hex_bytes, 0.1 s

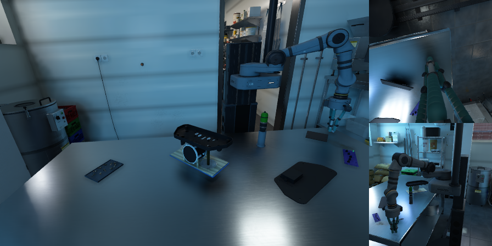R 888 488 1004, 0 100 0, 84 0 54, 13. Base. Camera 512, -2 37 93, 100 5 0

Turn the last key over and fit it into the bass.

8007EA7237FC7FC88AF7C800800800
